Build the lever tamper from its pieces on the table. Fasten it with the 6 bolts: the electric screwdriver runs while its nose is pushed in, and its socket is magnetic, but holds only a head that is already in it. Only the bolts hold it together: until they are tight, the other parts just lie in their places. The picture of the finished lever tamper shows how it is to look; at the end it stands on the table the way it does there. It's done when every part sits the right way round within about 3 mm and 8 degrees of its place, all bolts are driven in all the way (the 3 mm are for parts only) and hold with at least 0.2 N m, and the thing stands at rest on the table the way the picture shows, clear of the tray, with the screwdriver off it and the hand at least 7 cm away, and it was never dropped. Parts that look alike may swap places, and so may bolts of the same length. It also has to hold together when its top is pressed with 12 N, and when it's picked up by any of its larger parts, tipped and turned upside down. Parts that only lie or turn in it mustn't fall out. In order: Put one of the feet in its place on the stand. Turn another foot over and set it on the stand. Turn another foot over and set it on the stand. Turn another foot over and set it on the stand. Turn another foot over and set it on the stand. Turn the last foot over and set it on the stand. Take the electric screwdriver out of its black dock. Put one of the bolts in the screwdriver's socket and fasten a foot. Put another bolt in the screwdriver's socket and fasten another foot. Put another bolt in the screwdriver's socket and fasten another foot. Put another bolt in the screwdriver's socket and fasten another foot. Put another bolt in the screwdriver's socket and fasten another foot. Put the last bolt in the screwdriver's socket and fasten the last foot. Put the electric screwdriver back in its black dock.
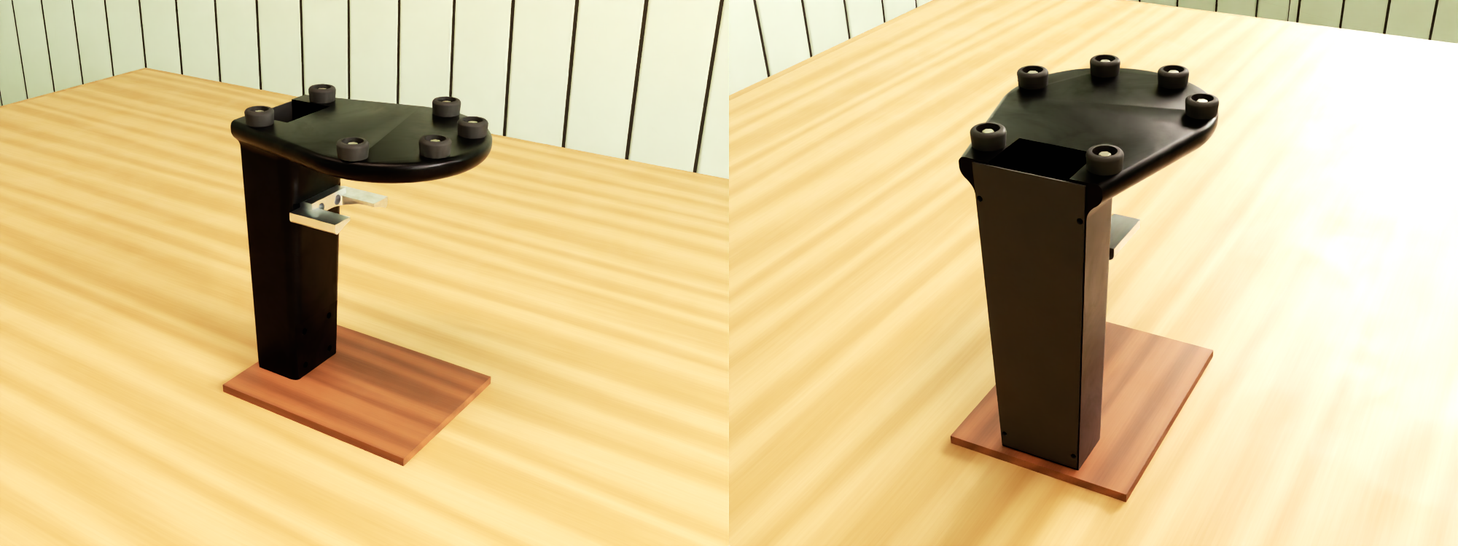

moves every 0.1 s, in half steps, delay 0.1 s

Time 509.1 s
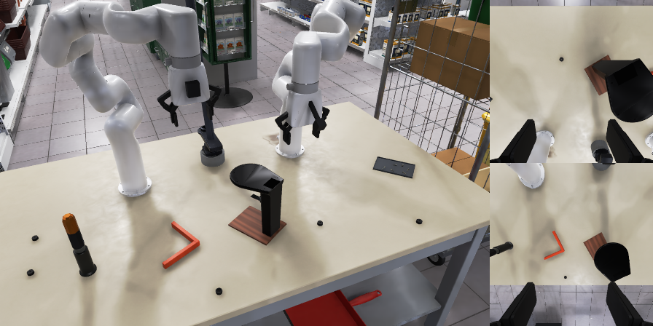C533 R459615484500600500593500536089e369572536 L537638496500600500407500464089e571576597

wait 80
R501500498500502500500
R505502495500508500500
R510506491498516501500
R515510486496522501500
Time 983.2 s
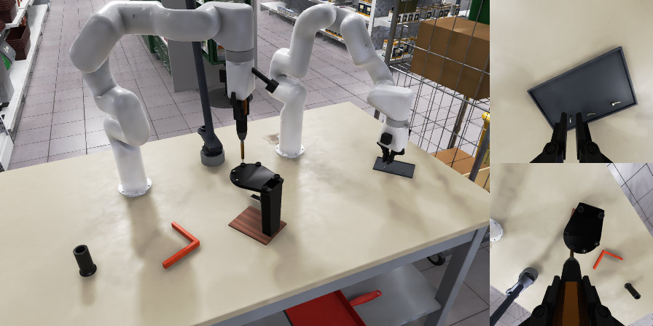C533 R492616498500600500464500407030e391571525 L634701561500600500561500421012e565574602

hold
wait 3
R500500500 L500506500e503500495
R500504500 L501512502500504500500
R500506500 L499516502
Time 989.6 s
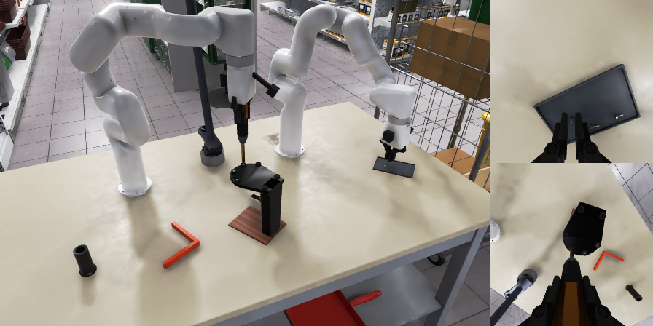C533 R493619498500600500464500407030e391571524 L638701566500600500559500419008e567574604

hold
hold
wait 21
R500500500
R500502500
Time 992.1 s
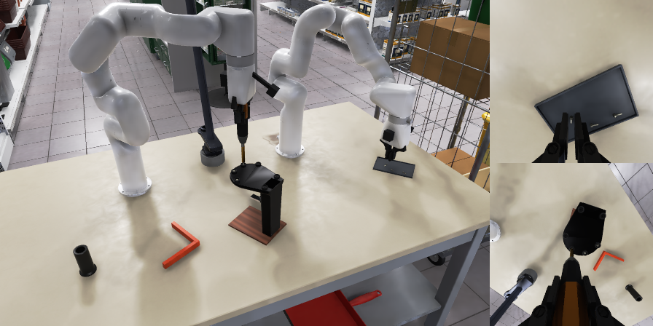C533 R493619498500600500464500407030e391571524 L638701566500600500559500419009e566574604

R499502502
R499502502
R499504502
R499504502
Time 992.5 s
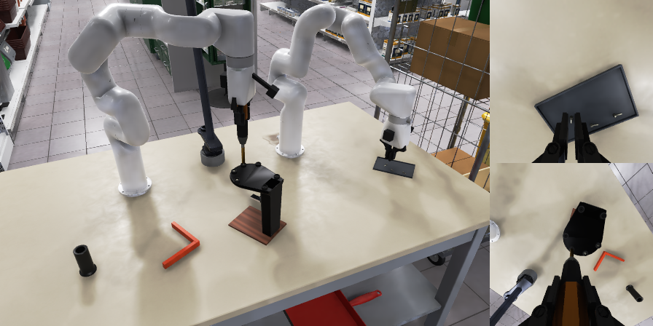C533 R493620498500600500464500407030e390571524 L638701566500600500559500419009e566574604

hold
R500502500
R501502498
R503502497
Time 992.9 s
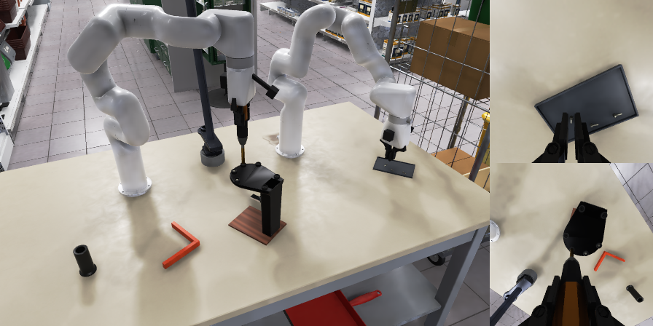C533 R492620498500600500464500407030e390571523 L638701566500600500559500419009e566574604

R501504498
R498504499
R495504497
R493502498
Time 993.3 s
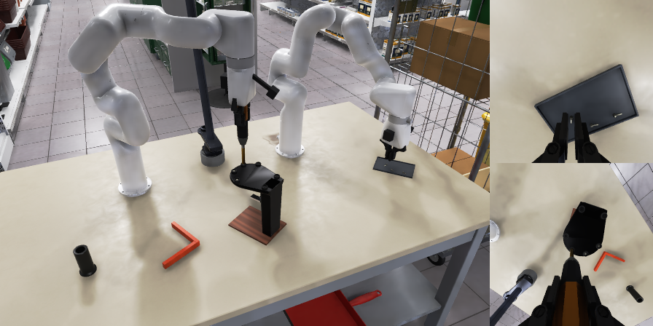C533 R493620498500600500464500407030e391571524 L638701566500600500559500419009e566574604

R496504501
R501504504
R505502505
hold
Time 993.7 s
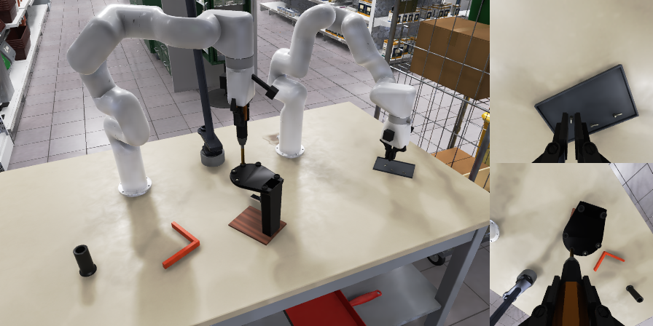C533 R492621498500600499464499407030e390571523 L638701566500600500559500419009e566574604

R502502501
R499502498
R497502495
R495502491
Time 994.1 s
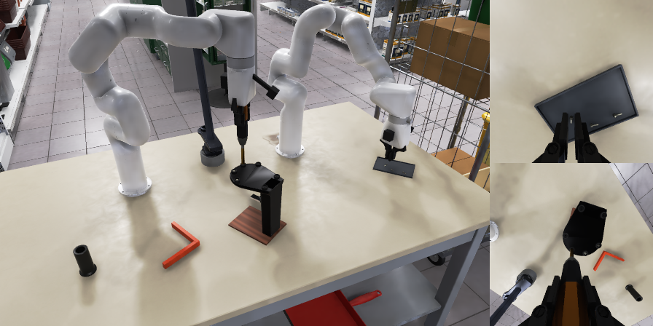C533 R492621498499600499464499407030e391571524 L638701566500600500559500419009e566574604

R496502493
hold
hold
hold
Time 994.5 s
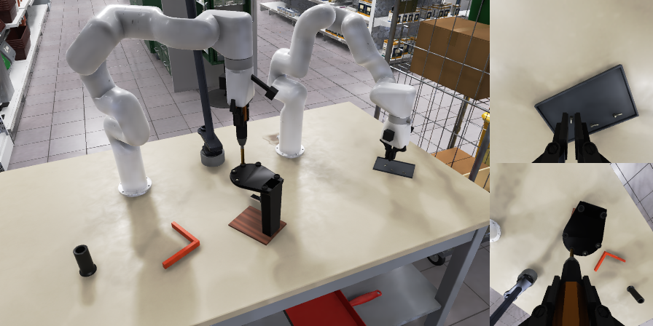C533 R492621497501600501464501407030e389571522 L638701566500600500559500419009e566574604

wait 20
R500500500
hold
R502500501
R503502503
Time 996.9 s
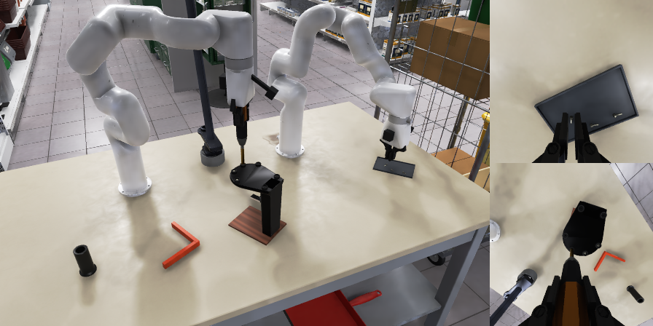C533 R492621497500600500464500407030e390571522 L638701566500600500559500419009e566574604

R502504501
R502508499
R500510500
R501508502
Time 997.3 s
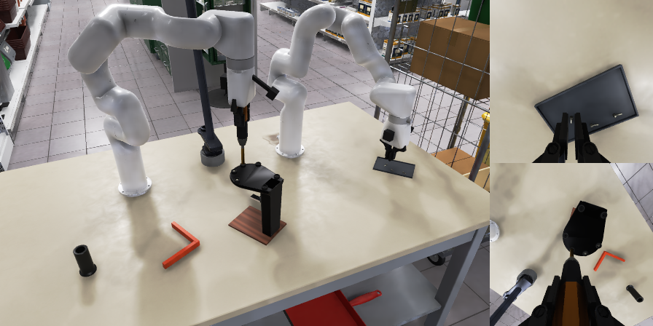C533 R492621498499600500464500407030e391571523 L638701566500600500559500419009e566574604

R500508500
R502508499
R502508499
R501508502
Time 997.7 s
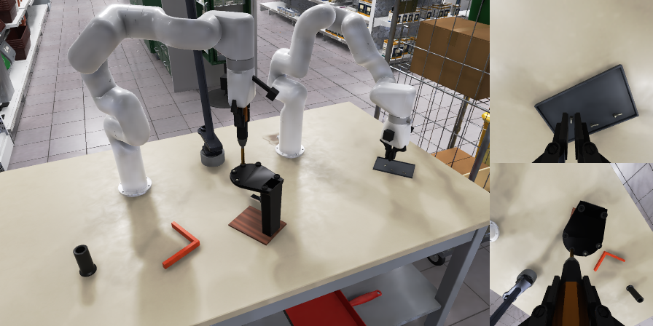C533 R492621498499600500464500407030e390571523 L638701566500600500559500419009e566574604

R500508500
hold
R500508500
hold
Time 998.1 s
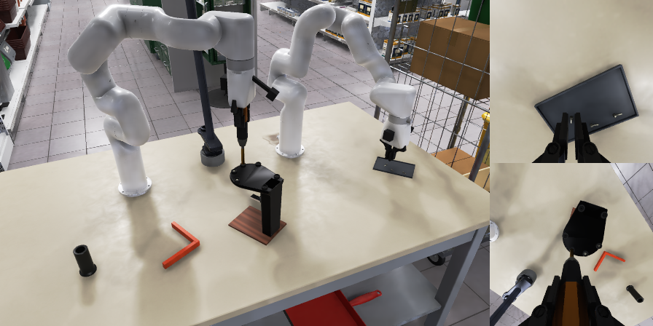C533 R492622498499600500464500407030e390571523 L638701566500600500559500419009e566574604

hold
hold
R498508501
hold
